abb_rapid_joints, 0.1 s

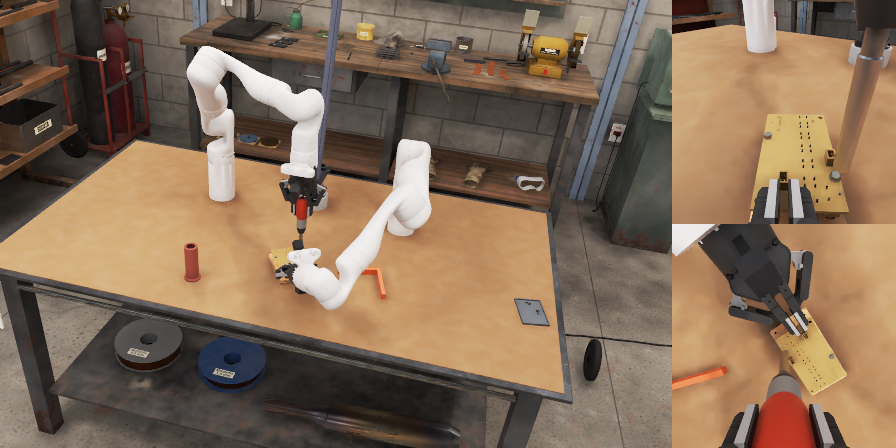R joints 19 48 -61 70 41 83 105, 429 71 232, -1 1 -100, 0 -100 -1, 34. L joints -5 85 -46 48 -4 97 124, 484 59 58, -74 -52 -42, -57 82 0, 6. Camera 1915 461 1125, -84 -16 -52, -23 97 8
T_ROB_R: MoveAbsJ [19.3,48.3,-61.2,70.0,40.8,83.3,104.8], vmax, fine, tool0;
T_ROB_R: g_MoveTo 34.3;
T_ROB_L: MoveAbsJ [-5.0,85.3,-46.3,47.9,-3.6,97.2,124.3], vmax, fine, tool0;
T_ROB_L: g_MoveTo 5.9;

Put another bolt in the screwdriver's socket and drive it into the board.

T_ROB_R: MoveAbsJ [19.5,47.6,-61.4,68.7,40.2,84.9,105.4], vmax, fine, tool0;
T_ROB_R: g_MoveTo 0.4;
T_ROB_L: MoveAbsJ [-5.0,85.4,-46.1,48.3,-3.3,96.6,124.3], vmax, fine, tool0;
T_ROB_L: g_MoveTo 8.0;
